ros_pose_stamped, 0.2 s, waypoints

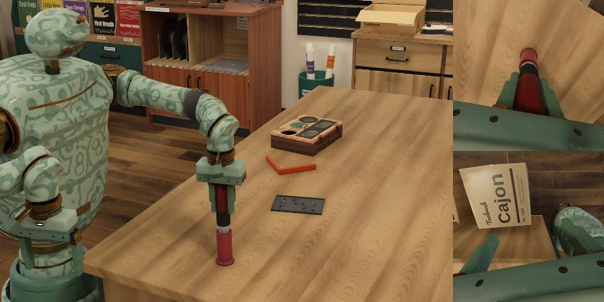R 441 -398 179, 1 1 -100, -98 -22 -1, 100. L 599 12 152, 0 0 -100, -98 -19 0, 31. Base. Camera 1282 -1177 855, -45 81 -38, 88 48 -3
right_pose: {position: {x: 0.4406, y: -0.3984, z: 0.1791}, orientation: {x: -0.781, y: 0.624, z: -0.001, w: 0.004}}
right_gripper: {position: 0.0997}
left_pose: {position: {x: 0.5987, y: 0.0123, z: 0.1523}, orientation: {x: -0.771, y: 0.636, z: -0.001, w: 0.002}}
left_gripper: {position: 0.0314}
base: {forward: 0.0000, left: 0.0000, turn_left: 0.000}

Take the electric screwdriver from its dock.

right_pose: {position: {x: 0.4404, y: -0.3985, z: 0.1792}, orientation: {x: -0.781, y: 0.624, z: 0.001, w: 0.004}}
left_pose: {position: {x: 0.5979, y: 0.0125, z: 0.1525}, orientation: {x: -0.768, y: 0.641, z: 0.000, w: 0.001}}
left_gripper: {position: 0.0183}
base: {forward: 0.0000, left: -0.0005, turn_left: 0.000}
